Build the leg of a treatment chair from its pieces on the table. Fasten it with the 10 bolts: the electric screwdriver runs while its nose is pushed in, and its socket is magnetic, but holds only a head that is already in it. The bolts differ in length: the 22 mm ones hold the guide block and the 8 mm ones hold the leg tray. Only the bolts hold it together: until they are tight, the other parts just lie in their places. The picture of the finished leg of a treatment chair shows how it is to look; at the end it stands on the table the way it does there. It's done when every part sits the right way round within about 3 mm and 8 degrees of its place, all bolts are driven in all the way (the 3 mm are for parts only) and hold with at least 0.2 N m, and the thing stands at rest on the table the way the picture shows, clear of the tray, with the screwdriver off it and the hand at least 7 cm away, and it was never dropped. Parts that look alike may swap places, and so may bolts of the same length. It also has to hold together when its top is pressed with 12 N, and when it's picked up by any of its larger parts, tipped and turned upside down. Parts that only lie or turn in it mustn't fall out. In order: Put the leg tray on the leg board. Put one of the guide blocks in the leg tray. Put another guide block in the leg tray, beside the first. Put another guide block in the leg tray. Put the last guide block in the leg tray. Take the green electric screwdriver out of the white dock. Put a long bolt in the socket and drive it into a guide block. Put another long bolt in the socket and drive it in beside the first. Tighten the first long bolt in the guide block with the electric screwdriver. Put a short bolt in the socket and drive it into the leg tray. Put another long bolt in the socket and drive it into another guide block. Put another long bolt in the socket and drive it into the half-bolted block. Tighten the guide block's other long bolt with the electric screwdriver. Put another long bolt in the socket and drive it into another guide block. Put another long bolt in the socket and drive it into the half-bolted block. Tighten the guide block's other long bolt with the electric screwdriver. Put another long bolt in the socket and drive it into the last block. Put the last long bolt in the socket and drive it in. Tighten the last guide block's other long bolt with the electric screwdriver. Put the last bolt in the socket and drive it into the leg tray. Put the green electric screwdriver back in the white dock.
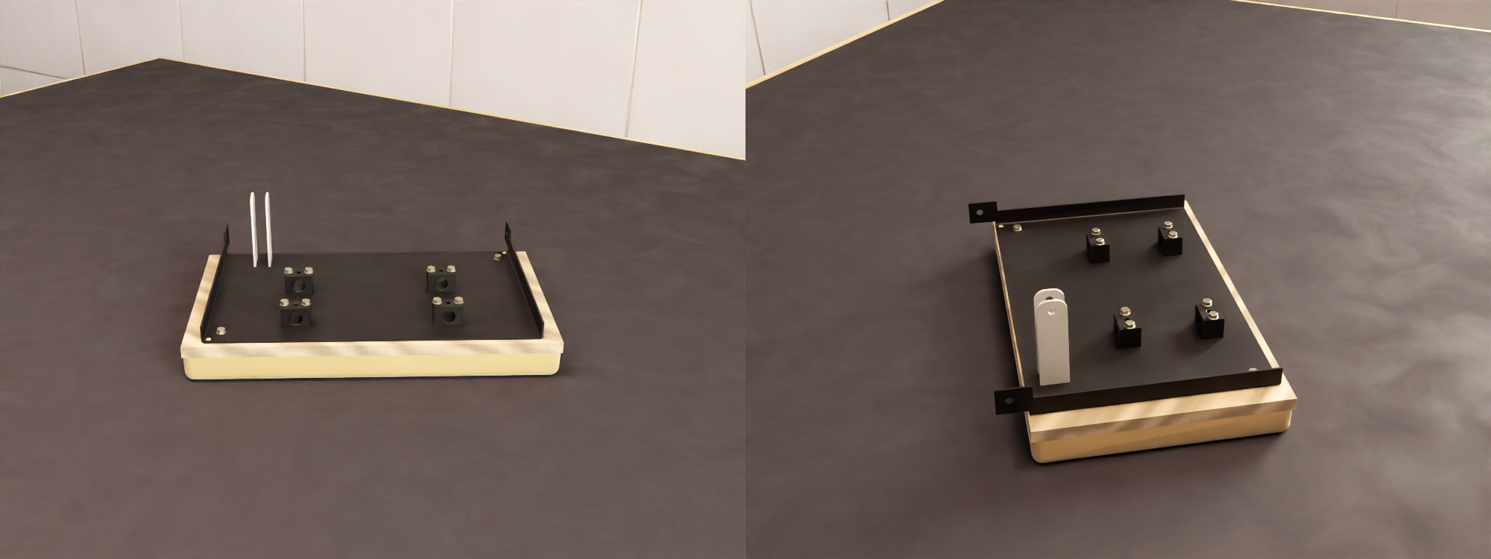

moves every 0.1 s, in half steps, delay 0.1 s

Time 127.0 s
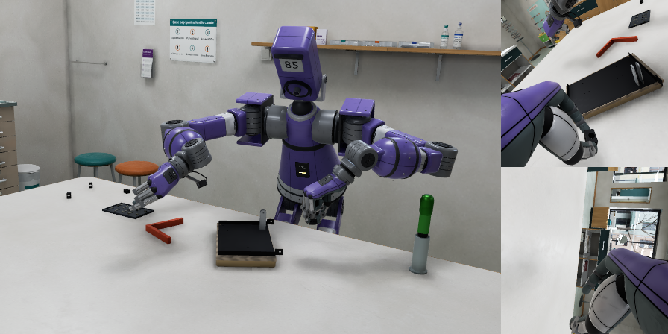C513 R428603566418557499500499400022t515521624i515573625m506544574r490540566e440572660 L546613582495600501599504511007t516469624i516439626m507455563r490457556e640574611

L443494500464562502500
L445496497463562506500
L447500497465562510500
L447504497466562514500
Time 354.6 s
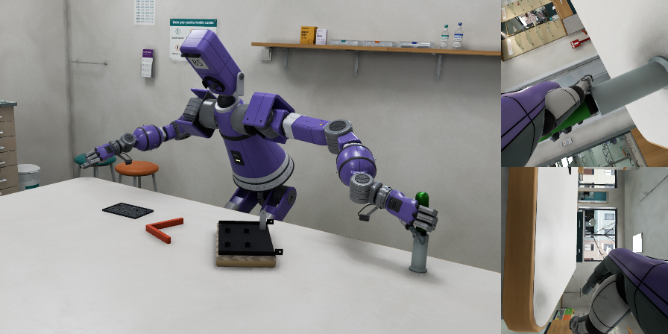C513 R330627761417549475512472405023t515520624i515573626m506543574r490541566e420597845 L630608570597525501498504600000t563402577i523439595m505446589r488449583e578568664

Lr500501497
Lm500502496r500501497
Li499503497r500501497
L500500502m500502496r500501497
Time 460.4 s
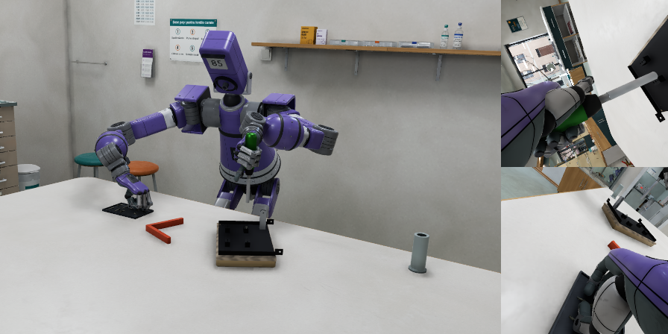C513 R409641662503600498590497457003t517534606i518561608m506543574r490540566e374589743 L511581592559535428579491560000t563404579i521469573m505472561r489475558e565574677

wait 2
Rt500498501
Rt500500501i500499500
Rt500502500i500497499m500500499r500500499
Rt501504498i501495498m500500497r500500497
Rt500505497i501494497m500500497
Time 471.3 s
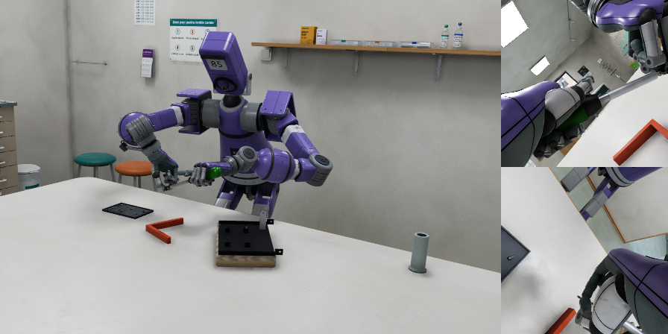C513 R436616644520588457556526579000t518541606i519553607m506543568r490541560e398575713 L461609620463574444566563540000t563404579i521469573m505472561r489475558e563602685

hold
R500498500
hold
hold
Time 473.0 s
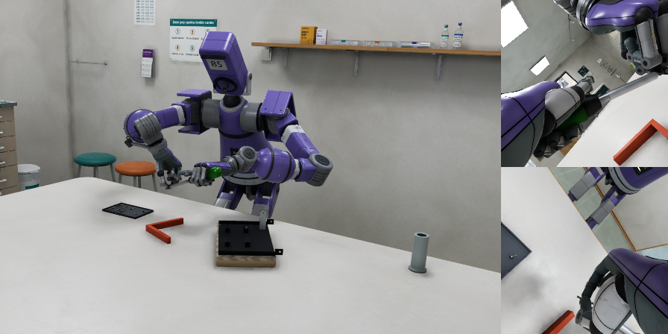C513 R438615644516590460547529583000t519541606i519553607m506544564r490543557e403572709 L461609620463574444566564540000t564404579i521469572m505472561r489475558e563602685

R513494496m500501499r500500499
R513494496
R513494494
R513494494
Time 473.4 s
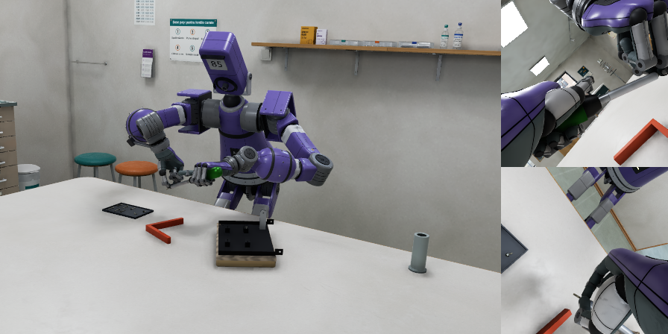C513 R440614643515590460548529583000t520541606i519553607m506545563r490543556e405571708 L461609620463574444566563540000t564404579i521469572m505472561r489475558e564602685

R515492493t499511493
R515492493
R515492493i502490494
hold
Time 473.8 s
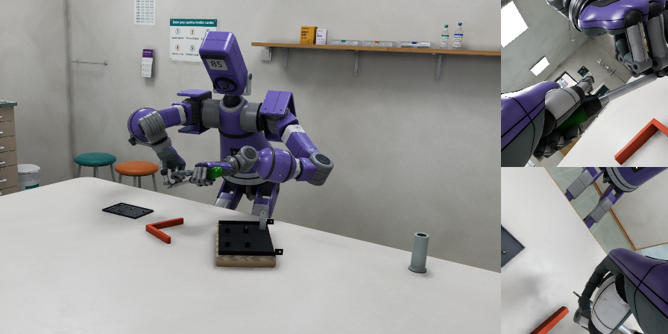C513 R442613642515590460548529583000t520541606i519553607m506545563r490543556e406571707 L462609619463574444566564540000t564404579i521469572m505472561r489475558e564601685

R508498499
R502500502
R498502502
R494502503
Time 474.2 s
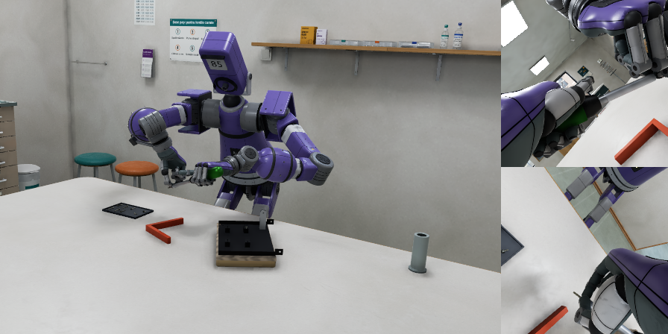C513 R441613642515590460548529583000t519542606i519553607m506545563r490543556e405571708 L462609619462574444566563540000t564404579i521469572m505472561r489475558e564601685

R495502505t499510494
hold
hold
hold
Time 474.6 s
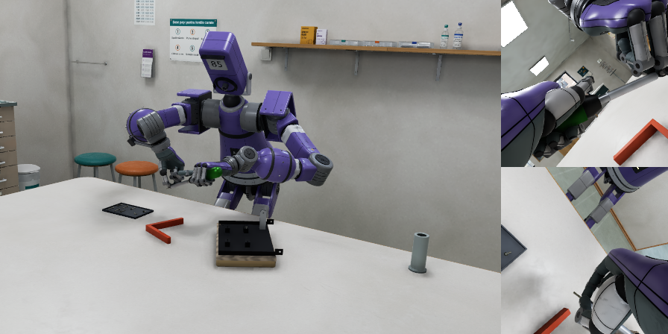C513 R440614643515590460548529583000t519542606i519553607m506545563r490543556e404572708 L461609620463574444566563540000t564404579i521469572m505472561r489475558e564602685

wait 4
R502502498t499508495i502492495
Rt500503498i501497498
Rt500499500i499500500
Ri498502500
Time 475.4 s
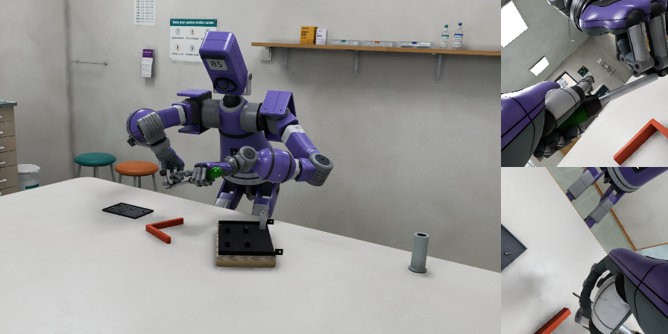C513 R440614643515590460548529583000t519541606i520553607m506545563r490543556e405572708 L461609620463574444566563540000t564404579i521469572m505472561r489475558e563602685

Rt500498500i499502500
R500500500t499497500i499503500
Rt499494500i499506500m500500501r500500501
Rt499491502i499509501m500498504r500499505
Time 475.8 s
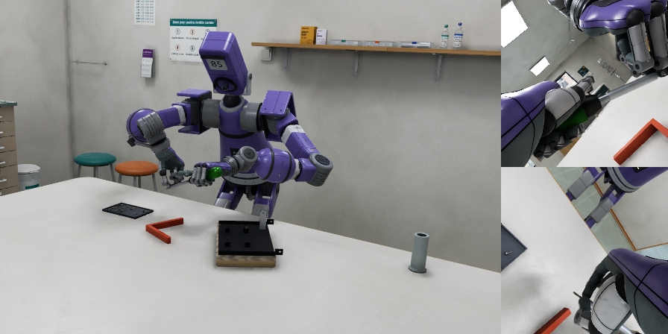C513 R440614643515590460547529583000t519539606i519556607m506545563r490543556e404572708 L461609620463574444566563540000t564404579i521469572m505472561r489475558e563602685

Rm500498508r500497506
Rt499497500i500503500m500498508r500498507
Ri500499500m500500506r500499505
R498498502i500499500m500501504
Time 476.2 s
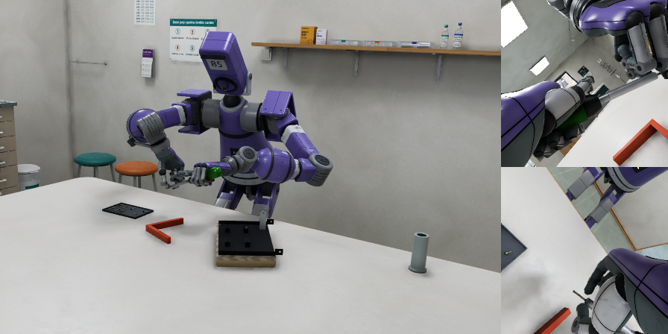C513 R440614643515590460548529583007t518531607i518563608m506543571r490540563e405572708 L461609620463574444566563540000t564404579i521469572m505472561r489475558e563602685

R497498505r500500502
R495494507
R493488509
R493486509
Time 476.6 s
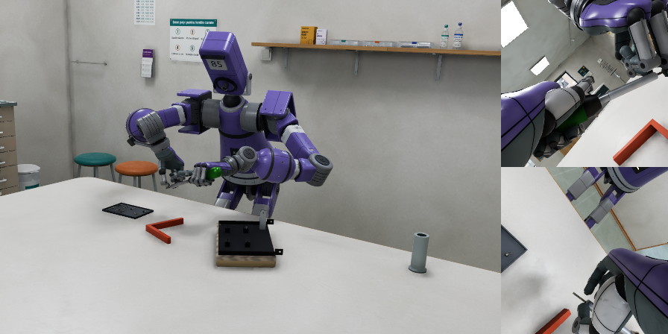C513 R440614644515590460548529583006t518532606i518562608m506544574r490540566e403572709 L461609620463574444566563540000t564404579i521469572m505472561r489475558e563602685

R497488507
R498492502
hold
hold
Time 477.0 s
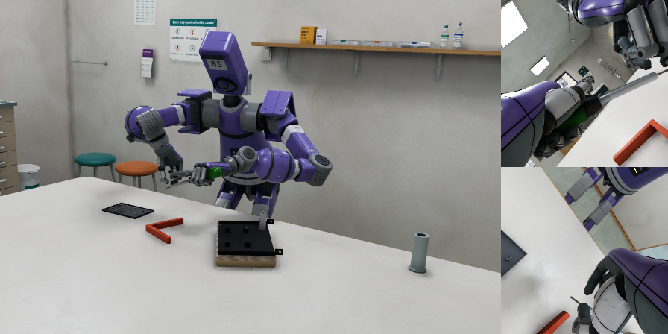C513 R439611645515590460548529583006t518532606i518562608m506544574r490540566e402571710 L461609620463574444566563540000t564404579i521469572m505472561r489475558e563602685

hold
hold
hold
hold
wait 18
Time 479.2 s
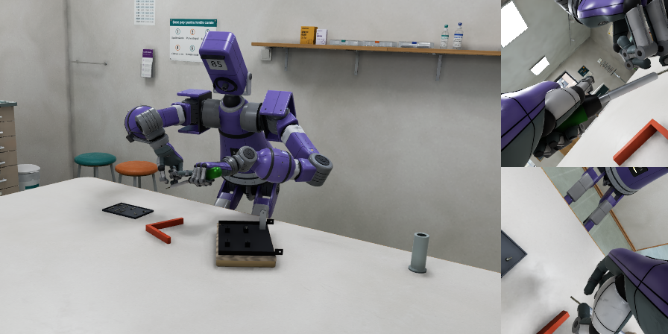C513 R439611645515590460548529583006t518532606i518562608m506544574r490540566e402571710 L461609620463574444566563540000t564404579i521469572m505472561r489475558e563602685

hold
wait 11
R500500502500502500500 L502496500
R498498502502510500500 L506494497
R495496505504524501500t500501500i500499500 L513484494500498498500
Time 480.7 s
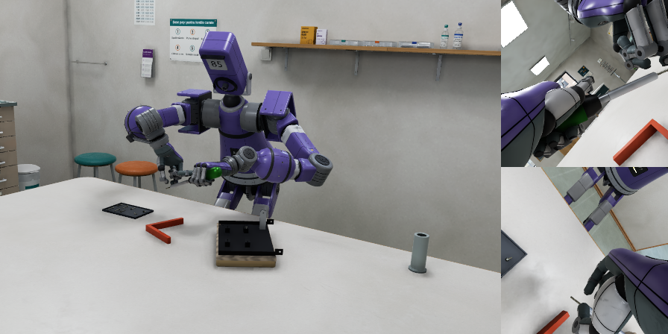C513 R439611645515590460548529583006t518532606i518562608m506544574r490540566e401571710 L461609620463574444566563540000t564404579i521469572m505472561r489475558e564602685

R489496504508542501500t500503499i500497499m500500499r500500499e478498514 L520468488499498494500
R483500505510558500500t501506498i501495498m500500497r500500497 L532448486496496489500
R478502504512568498500t500506498i501494498m500500497 L546432484490494479500
R476504504513572496500m500500497r500500497 L557428480487492470500
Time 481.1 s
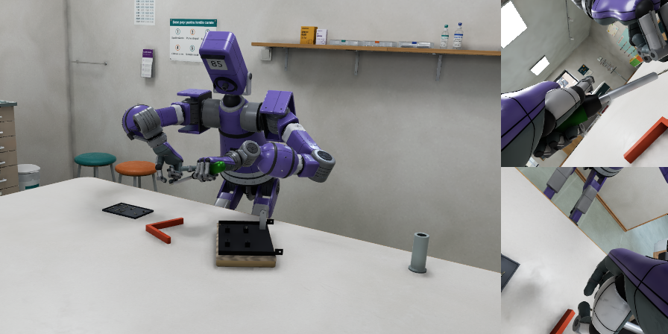C513 R436611646502593462572525564001t518536605i519559607m506544572r490540564e396572713 L466602617468574441569561540000t564404579i521469572m505472561r489475558e567594683

R474504502513574494500t499497502i499503502m500500502r500500503e462506527 L567426474484490464500e527426491
R474506502513572494500i499504502m500499503 L570438470483490460500
R472508505511572492500 L572450468482488456500
R470510505510574490500m500500502 L569464466484488454500
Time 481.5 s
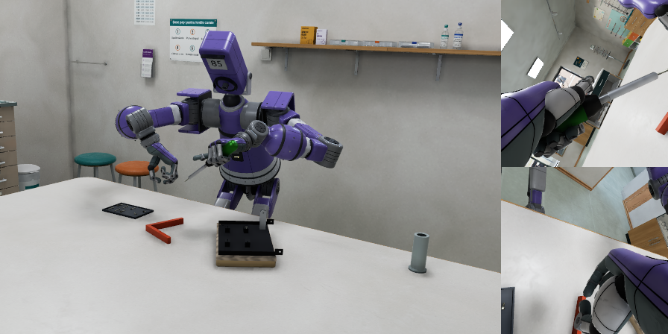C513 R430612647489596474596517522002t517535606i518560608m506543573r490540566e389573719 L481588611491571430580547538000t564404579i521469572m505472561r489475558e572581682

R468510505508574488500e456508540 L565472467484488456500
R468512503508574486500 L564482469484488456500
R470512503506572487500 L556494470486488456500
R468512503504574487500 L552500469486486456500
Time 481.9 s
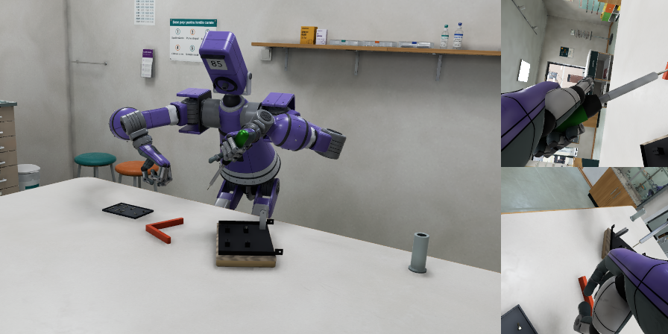C513 R424615648486598487595510471003t517534607i518560608m506543574r490540566e381576727 L495583604518560423588525540000t564404579i521469572m505472561r489475558e573576682

R466512506502574486500 L543510468489488457500
R467516508502574486500e466502548 L539522469489488457500e491494493
R466518506500574486500 L534532472491490459500
R468520505498572486500 L525536480493492469500
